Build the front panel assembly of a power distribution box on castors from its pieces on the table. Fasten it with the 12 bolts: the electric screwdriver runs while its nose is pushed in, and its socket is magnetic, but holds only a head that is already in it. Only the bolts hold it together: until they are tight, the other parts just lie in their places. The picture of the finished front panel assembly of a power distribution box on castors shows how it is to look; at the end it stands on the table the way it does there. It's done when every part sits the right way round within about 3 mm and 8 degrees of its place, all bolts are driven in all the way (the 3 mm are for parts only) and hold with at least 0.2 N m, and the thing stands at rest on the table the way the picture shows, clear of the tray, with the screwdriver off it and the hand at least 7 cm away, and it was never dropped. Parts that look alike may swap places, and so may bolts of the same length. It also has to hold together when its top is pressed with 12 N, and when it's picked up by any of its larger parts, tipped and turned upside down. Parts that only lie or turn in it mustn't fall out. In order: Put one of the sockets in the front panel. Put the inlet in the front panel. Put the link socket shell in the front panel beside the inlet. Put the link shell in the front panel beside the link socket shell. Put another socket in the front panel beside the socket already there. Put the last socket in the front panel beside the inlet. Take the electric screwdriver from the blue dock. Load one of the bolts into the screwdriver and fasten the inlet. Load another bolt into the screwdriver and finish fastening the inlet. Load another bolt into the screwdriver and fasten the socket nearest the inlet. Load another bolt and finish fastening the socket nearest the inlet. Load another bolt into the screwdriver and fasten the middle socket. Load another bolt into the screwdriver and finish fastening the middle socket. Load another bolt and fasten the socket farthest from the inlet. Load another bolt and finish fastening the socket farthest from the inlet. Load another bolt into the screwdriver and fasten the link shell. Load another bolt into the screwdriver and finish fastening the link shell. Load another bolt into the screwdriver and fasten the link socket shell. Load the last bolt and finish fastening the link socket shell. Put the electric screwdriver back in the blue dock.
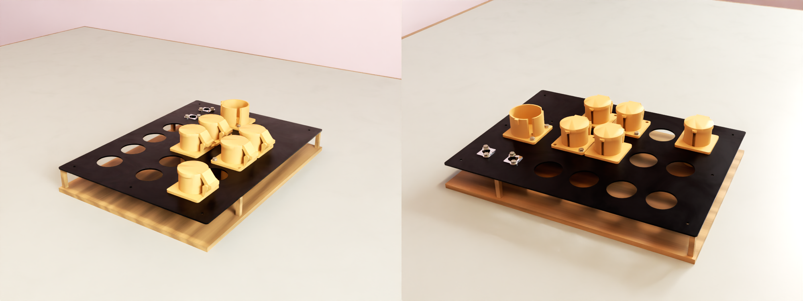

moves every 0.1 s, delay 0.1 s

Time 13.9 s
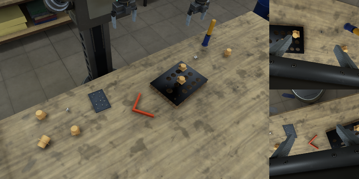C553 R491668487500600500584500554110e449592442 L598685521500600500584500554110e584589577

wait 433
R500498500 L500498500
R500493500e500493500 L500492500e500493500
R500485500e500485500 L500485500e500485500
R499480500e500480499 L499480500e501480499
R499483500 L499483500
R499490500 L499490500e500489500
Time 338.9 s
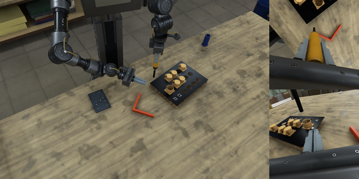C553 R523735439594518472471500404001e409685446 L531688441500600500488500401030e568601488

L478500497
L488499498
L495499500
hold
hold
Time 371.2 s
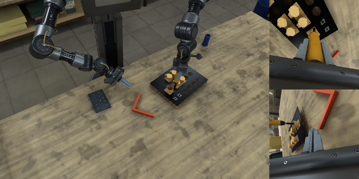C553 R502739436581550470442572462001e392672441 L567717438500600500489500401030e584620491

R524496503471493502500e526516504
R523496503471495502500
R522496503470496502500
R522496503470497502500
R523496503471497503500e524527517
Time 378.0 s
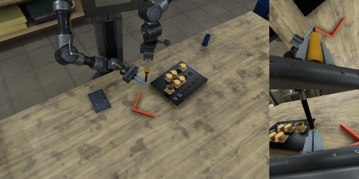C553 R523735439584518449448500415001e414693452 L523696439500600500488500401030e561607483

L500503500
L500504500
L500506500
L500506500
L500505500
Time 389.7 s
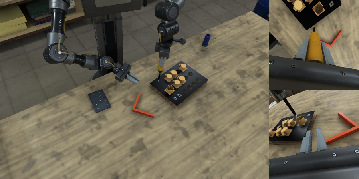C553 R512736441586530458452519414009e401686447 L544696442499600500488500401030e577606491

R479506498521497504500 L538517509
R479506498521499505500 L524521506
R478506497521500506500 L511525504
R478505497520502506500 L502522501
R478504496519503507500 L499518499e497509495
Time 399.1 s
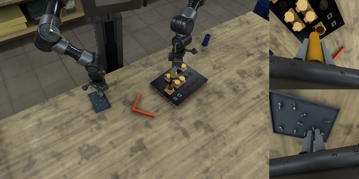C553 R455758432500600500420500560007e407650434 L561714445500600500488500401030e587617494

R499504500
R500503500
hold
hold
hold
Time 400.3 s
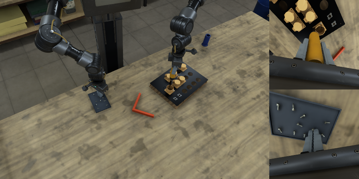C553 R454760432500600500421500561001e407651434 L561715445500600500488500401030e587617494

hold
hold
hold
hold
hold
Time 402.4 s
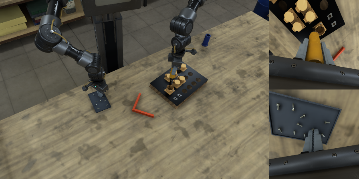C553 R454760432500600500421500561001e407651434 L561715445500600500488500401030e587617493

R502479500499498499500 L500505501
R505473500499496497500e494479497 L500505501
R511475500497491494500
R516482502496487491500 L500505501
R518490502496484490500 L501505500
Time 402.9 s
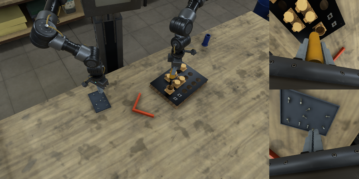C553 R457750433506600497416506554001e404644433 L561716445501600499488500401030e586618493

R519494501495484489500
R519497502495483488500 L501505501
R519498503495483488500 L500505501
R519498502495483488500
R519497502495484489500 L500505501
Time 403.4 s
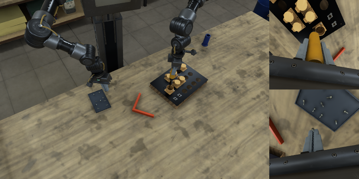C553 R466747434526596493407527526001e398644433 L561716445500600500488500401030e587618493

R520497502494484489500
R520497503493484489500e491506502
R520497503492485489500 L501505501
R520497503491485489500
R520497503491486489500 L500506501
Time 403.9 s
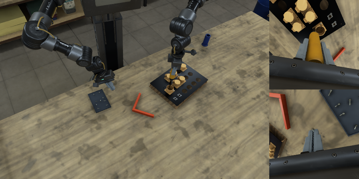C553 R476745435545589492411545497001e393648434 L561716445500600500488500401030e586618493

R521496503490486489500
R521497503489487489500
R521497502488487489500
R521497502487488489500
R521496502486489489500e499515503 L501506501
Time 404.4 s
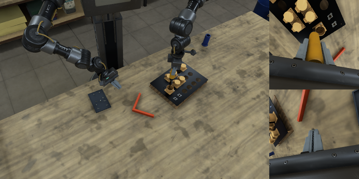C553 R486744436562577488424556467001e391654436 L561716445501600500488500401030e586618493

R521496502485491489500
R522495502484491490500
R523495502483492491500
R523495502482493491500
R523495502482494491500
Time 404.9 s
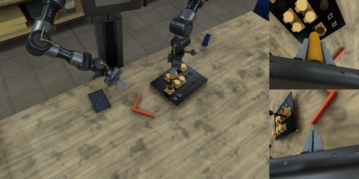C553 R497741437576562480440554441001e391662438 L561717445500600500488500401030e587619493

R523495502482495492500
R523495502481496493500
R523495502480497494500e518521506
R524495502480499495500
R523495501480500496500
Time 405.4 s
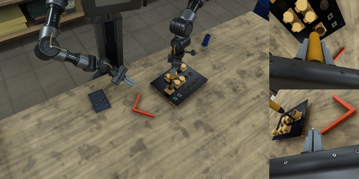C553 R508739438584544469451538421001e397673441 L561717445500600499489500401030e587619493

R523495501480502496500
R522495501479503496500
R522495502479503497500
R521495502480503497500
R517496501484502497500
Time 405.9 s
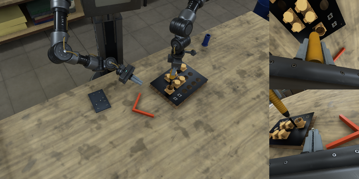C553 R519736438585527454450511414001e409685446 L561717445500600500488500401030e587619493

R512498501488502498500
R506498500e504512509
R503500501
R501500500500500500500
hold
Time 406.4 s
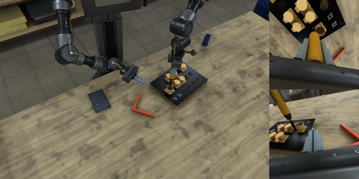C553 R523735439584518449448500415001e415692451 L561717445500600499488500401030e587619493

hold
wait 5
L500503501
L500501501
L500498501
L501495501
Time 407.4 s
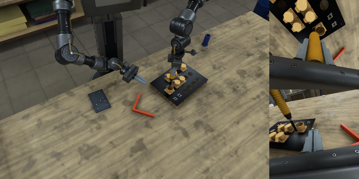C553 R523735439584518449448500414001e415692451 L561716445500600500488500401030e587619493

L501491501
L500485502
L499476503
L496470502
L490467498
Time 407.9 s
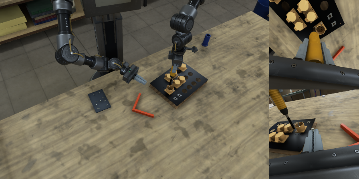C553 R524735439584518449448500414001e415692451 L561710445500600500488500401030e587615495

L475471495
L461476493e477484489
L451480491
L449481491
L448481491
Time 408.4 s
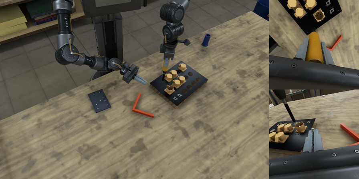C553 R524735439584518449448500414001e415692451 L546697443501600500488500401030e579607492

L451482492e466489486
L457484493
L465488495
L476492496
L487495498
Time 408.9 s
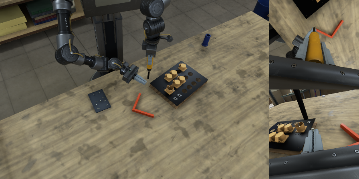C553 R523735439584518449448500414001e415692451 L524690440501600500488501401030e563603485

L495497499
hold
L499499501
hold
hold
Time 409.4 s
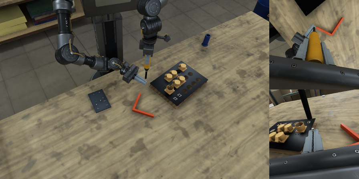C553 R524735439584518449448500414001e415692451 L522689439500600500488500401030e560603484

L500499500
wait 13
L500499501500501501500
L500499501500504501500
L500499501500509500500
L500499501500513499500
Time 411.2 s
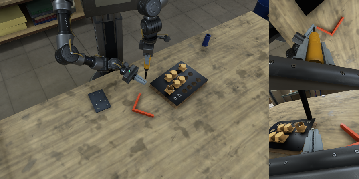C553 R524735439584518449448500414001e415692451 L522689439500600500486500401030e561603484

L500498501499516500500
L501498501499517500500e499493503
L502498501500516500500
L501499501500512500500
L500499501500508500500
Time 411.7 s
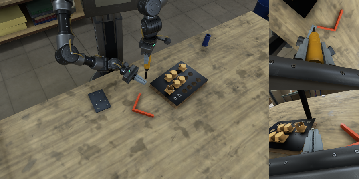C553 R524735439584518449448500414001e415693451 L522689440500600500461500408030e560601485

hold
hold
hold
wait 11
L500500500
L500504500
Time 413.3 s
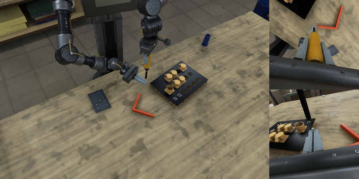C553 R524735439584518449448500414001e415692451 L522689440500600500455500411030e560600485

L500508499
L501512499
L502512499
L502509499
L501505500
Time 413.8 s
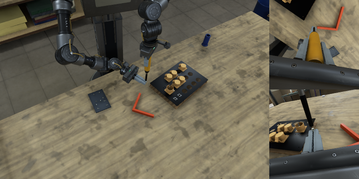C553 R524735439584518449448500414001e415692451 L523694439500600500455500411030e560603484

L500503501
L499502501
L499502500
L499502500
L500503500
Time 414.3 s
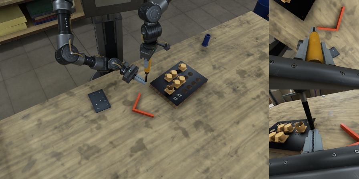C553 R524735439584518449448500414001e415692451 L523696439500600500455500411030e560605484

L500504500
R500498500499500499500 L500505501
L500506501
hold
L500503501
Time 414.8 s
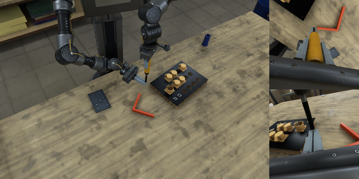C553 R523736439584519449448500414001e415693451 L523698439500600500455500411030e560606483

L500499500
L500498501
L500498501
L500499501
hold
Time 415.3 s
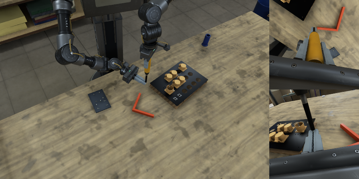C553 R524735439584518449448500414001e415693451 L523697439500600500455500411030e560606483

hold
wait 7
R500499501500500500514
R500499501500500500508
hold
hold
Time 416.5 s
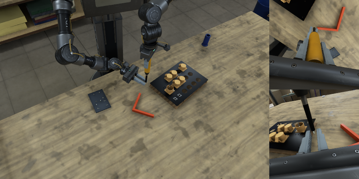C553 R524735439584518449448500414015e415693451 L523697439500600500455500411030e560606483

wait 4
R500500500
hold
L500498500
L500496500
L500493500
L499490501
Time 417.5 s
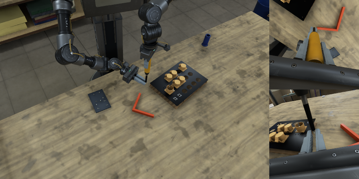C553 R524735439584518449448500414009e415693451 L523697439500600500455500411030e560606483

L499489501
L500491501
L500494500
L500497500
hold
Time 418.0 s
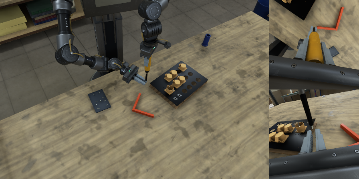C553 R524735439584518449448500414009e415693451 L523693439500600500455500411030e560603484

hold
hold
hold
hold
hold
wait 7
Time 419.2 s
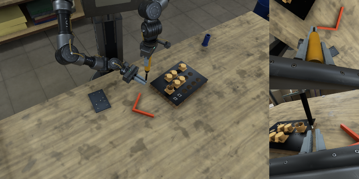C553 R524735439584518449448500414009e415693451 L523693439500600500455500411030e560603484

hold
hold
hold
hold
hold
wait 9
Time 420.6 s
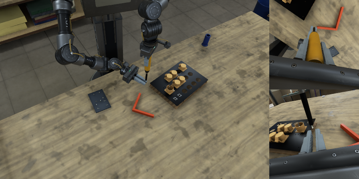C553 R524735439584518449448500414009e415693451 L523693439500600500455500411030e560603484

hold
hold
hold
hold
hold
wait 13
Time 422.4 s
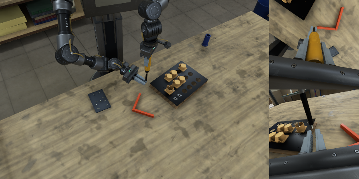C553 R524735439584518449448500414009e415693451 L523693439500600500455500411030e560603484

hold
hold
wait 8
R499500501 L501498501
R495499503 L505498502
R489498505501500500500 L512498504
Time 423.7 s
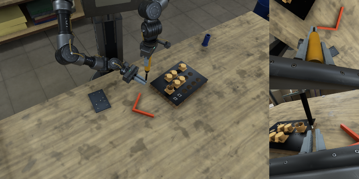C553 R524735439584518449448500414009e415693451 L523693439500600500455500411030e560603484

R481498505506500500500 L524498507500498500500
R476500502512499500500 L535499510500496500500e527497513
R476503496518498501500 L544503512500492500500
R478505492522498501500 L548507513500488500500
R479506488524498501500 L552510515500486500500
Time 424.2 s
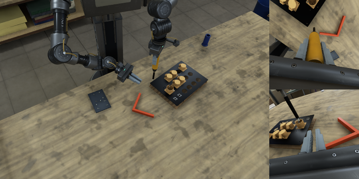C553 R515735440585525453449512415009e405689448 L536693442500600500460500408030e571603489

R479506488524498502500 L552509515500486500500e536505522
R479506488524499502500 L551509514500486500500
R478505488524501503500 L546510513500487500500
R478506488524504504500 L534516510500490500500
R479505488524506504500 L521521507501494499500
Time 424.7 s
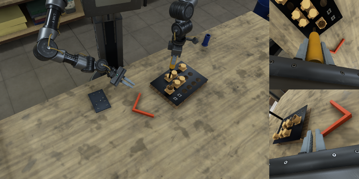C553 R504738434585543468450544426009e392676442 L561699449500600500482500402030e589606499

R480506489523507505500 L509523503501497499500
R479506488522509506500e493477493 L502521501500499500500
R479505488521510507500 L500517500
R481504489520511508500 L501514501
R482504490519512509500 L502509500
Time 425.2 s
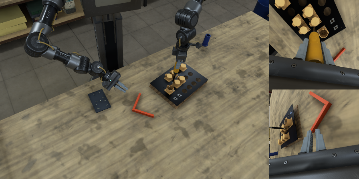C553 R494741428577560477437564455009e387665439 L567709450500600500488500401030e593614500

R482504490519514509500 L501505500
R481504490518515509500 L500502500
R482504490517515509500
R482504491516516509500
R483504490515517509500 L500499500
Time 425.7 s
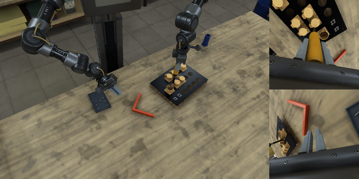C553 R485743424563576483422562492009e387658437 L567713450500600500488500401030e593616499

R483504491514518509500
R483503491513519509500e510489496
R483503491512519509500
R483504491511520509500
R484503491510520508500
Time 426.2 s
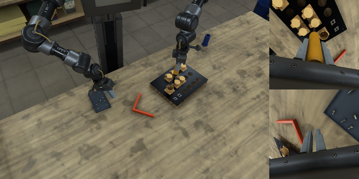C553 R476745419546588486418548531009e390653436 L567713450500600500488500401030e593616499

R485502491510520508500
R484503491509521509500
R484503492508521509500
R484503493507521509500
R484502493507521509500
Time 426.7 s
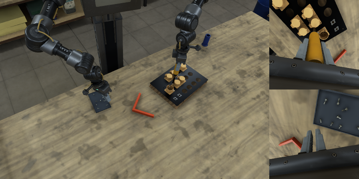C553 R468747415528595488430529565009e395652435 L567713450500600500488500401030e593616499

R485502493508522509500e518496498
R485502493508522509500
R485503493507521509500
R486505494507520509500
R487508494506519508500
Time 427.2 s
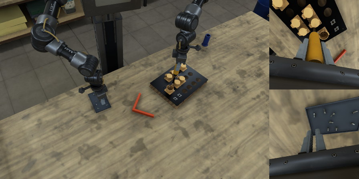C553 R460748411510599494456510589009e402651434 L567713450500600500488500401030e593616499

R489512495505516507500
R493514497503510505500
R497513499
R499507500
R499503501
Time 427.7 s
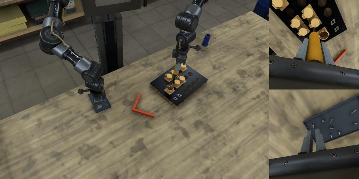C553 R456754409500600500477500597009e410655434 L567713450500600500488500401030e593616499

hold
hold
hold
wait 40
R500502500 L499500501
R500506500500499500500 L499502501
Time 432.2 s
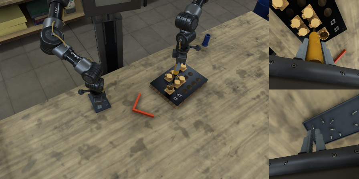C553 R456755409500600500476500597009e409655435 L567713450500600500488500401030e593616499

R500509500 L500503501
R500509500 L500502500
R500508500
R500507500 L500503501
R500506500500499500500
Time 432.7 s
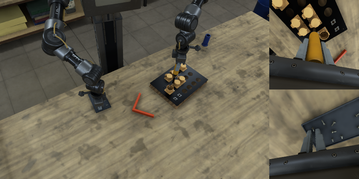C553 R456759409500600500476500597009e411658435 L567713450500600500488500401030e593616499

R500505500
R500503500
hold
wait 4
L500501500
L500499500
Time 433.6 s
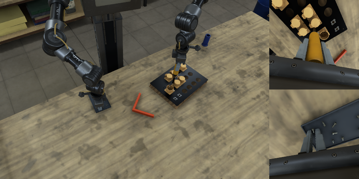C553 R456760409500600500475500597009e411659435 L567713450500600500488500401030e593617499

L500498500
L500498500
L500497499
hold
hold
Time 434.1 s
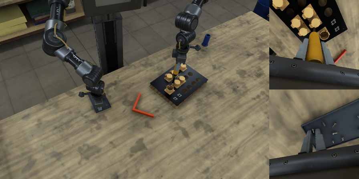C553 R456760409500600500475500597009e411659435 L567713451500600500488500401030e593616499

L500499500
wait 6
L500500499
L500502499
L500503500
hold
